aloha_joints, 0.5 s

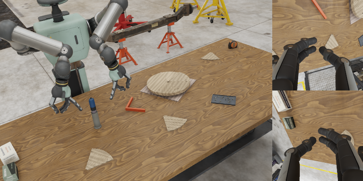R joints 126 12 -131 95 -76 27 69, 552 -188 1028, 0 -32 -95, 0 95 -32, 5, tips 0 -12 145, 23 10 147, 0 11 147, -23 102 129. L joints 127 13 -131 95 -75 28 70, 552 183 1028, 0 30 -96, 0 96 30, 6, tips 0 12 145, 23 -11 146, 0 -11 146, -23 -100 131. Torso joints 729. Base. Camera 1747 -250 1801, -78 32 -53, 44 89 -11
[2.209, 0.223, -2.285, 1.660, -1.302, 0.487, 1.216, 0.05, 0.000, 0.012, 0.145, 0.023, -0.011, 0.146, 0.000, -0.011, 0.146, -0.023, -0.100, 0.131, 2.200, 0.210, -2.282, 1.651, -1.329, 0.474, 1.212, 0.04, 0.000, -0.012, 0.145, 0.023, 0.010, 0.147, 0.000, 0.011, 0.147, -0.023, 0.102, 0.129, 0.729, 0.000, 0.000, 0.000]

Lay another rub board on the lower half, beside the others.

[2.209, 0.224, -2.285, 1.660, -1.302, 0.487, 1.216, 0.05, 0.000, 0.013, 0.144, 0.023, -0.011, 0.146, 0.000, -0.011, 0.146, -0.023, -0.102, 0.129, 2.200, 0.210, -2.281, 1.651, -1.329, 0.473, 1.213, 0.05, 0.000, -0.013, 0.145, 0.023, 0.011, 0.147, 0.000, 0.011, 0.147, -0.023, 0.102, 0.129, 0.729, 0.006, -0.011, 0.007]
